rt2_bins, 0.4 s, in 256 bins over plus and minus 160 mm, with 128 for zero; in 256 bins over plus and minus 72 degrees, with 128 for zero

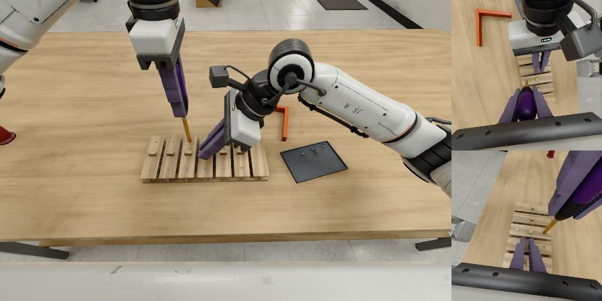R 397 50 57, 0 56 -83, 100 0 0, 11. L 448 96 157, 1 0 -100, -100 0 -1, 31. Base. Camera 142 0 421, 58 0 -82, 0 -100 0

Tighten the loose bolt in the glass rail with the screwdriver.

0 128 128 128 128 128 128 233 127 128 139 128 128 128 255 128 128 128
